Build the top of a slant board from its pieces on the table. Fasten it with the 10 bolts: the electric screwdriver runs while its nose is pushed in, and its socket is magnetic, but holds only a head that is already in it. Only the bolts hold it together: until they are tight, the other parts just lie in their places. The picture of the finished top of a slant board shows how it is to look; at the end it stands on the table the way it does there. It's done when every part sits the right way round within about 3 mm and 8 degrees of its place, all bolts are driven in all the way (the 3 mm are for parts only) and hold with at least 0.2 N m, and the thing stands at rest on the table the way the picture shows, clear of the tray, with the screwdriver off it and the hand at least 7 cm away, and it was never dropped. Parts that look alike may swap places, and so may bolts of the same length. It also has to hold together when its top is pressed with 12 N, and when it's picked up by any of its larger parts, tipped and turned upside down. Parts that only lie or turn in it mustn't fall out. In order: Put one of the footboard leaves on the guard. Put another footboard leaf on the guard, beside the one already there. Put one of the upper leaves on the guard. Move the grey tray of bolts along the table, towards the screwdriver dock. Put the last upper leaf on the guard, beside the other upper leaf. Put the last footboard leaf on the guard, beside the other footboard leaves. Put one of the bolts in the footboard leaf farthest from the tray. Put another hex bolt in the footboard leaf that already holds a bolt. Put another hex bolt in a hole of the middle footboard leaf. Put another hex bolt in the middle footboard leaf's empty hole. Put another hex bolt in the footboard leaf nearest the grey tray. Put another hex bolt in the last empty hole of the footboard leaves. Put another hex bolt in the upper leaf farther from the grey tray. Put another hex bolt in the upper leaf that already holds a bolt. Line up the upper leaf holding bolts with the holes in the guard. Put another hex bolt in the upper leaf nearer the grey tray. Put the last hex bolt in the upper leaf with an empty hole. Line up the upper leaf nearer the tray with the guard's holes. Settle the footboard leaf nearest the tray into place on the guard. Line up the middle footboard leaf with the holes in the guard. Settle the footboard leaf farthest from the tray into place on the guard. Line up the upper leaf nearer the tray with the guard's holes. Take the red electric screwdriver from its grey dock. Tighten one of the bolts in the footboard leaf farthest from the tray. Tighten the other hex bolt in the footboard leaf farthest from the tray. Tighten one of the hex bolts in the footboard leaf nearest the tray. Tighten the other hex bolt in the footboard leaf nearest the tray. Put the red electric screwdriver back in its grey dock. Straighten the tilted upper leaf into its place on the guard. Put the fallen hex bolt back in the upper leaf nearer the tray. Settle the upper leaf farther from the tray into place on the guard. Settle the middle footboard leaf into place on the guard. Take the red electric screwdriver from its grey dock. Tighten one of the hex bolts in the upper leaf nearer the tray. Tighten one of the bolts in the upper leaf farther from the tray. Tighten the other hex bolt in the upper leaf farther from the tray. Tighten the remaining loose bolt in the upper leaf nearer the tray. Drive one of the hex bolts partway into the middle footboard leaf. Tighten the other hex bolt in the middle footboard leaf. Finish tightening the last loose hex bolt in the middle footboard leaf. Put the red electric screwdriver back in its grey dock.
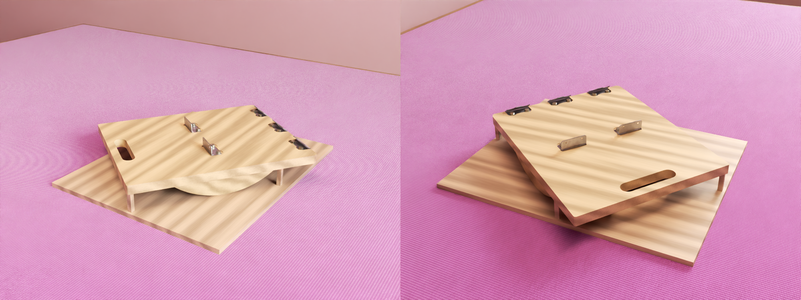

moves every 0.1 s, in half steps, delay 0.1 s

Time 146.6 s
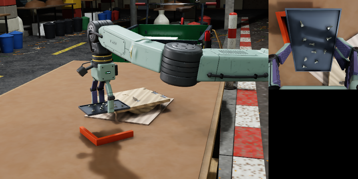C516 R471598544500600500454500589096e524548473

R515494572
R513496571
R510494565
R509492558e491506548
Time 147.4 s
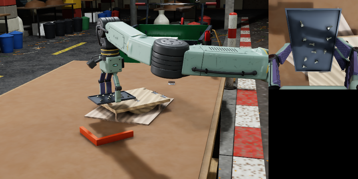C516 R475598570500600500454500589096e520549493

hold
hold
hold
hold
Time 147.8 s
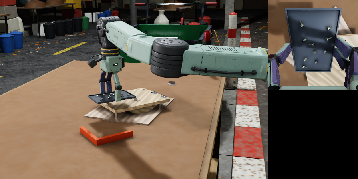C516 R475598571500600500454500589096e520549494

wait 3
B500497500
B500493500
B500488500
B500484500
B500480500
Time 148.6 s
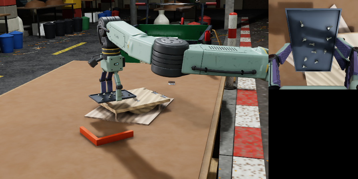C516 R476598574500600500454500589096e520549496

B500476500
B499473500
B499470500
B500467500
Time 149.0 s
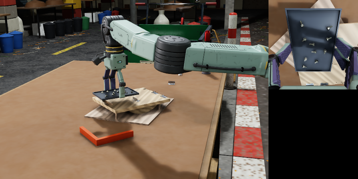C516 R479598583500600500454500589096e523549505

B500464500
B500462500
B499459500
B499458500
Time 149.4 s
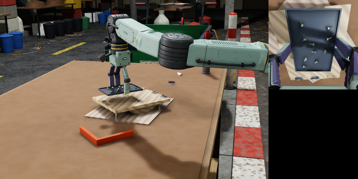C516 R483598597500600500454500589096e527549520

B499457500
B500455500
B500454500
B500454500
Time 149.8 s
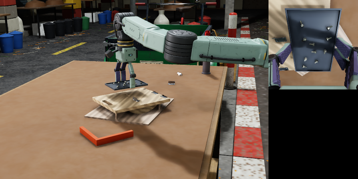C516 R488598615500600500454500589096e533549537

B499455500
B499455500
B499456500
B500457500
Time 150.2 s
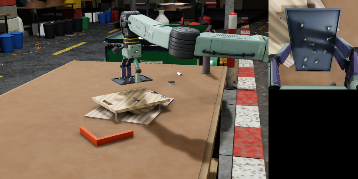C516 R494598633500600500455500589096e538549555

B500458500
B500460500
B499463500
B499466500
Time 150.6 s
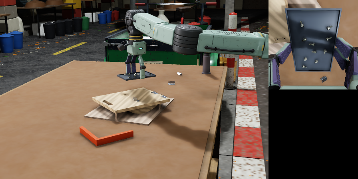C516 R499598650500600500454500589096e543549573

B500468500
B500471500
B500475500
B500479500
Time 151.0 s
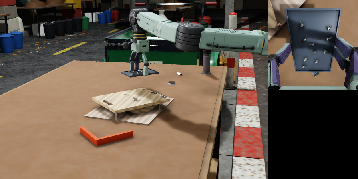C516 R503598663500600500454500589096e547549586

B500483500
B500487500
B500490500
hold
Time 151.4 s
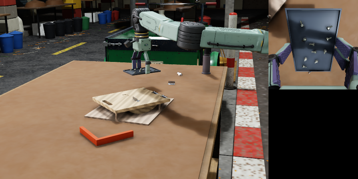C516 R505598671500600500454500589096e549549593

hold
hold
hold
hold
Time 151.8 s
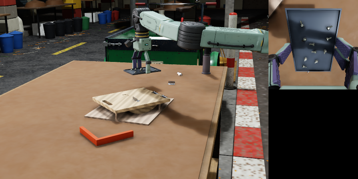C516 R505598672500600500454500589096e549549594

hold
hold
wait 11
R500494500
R498502507
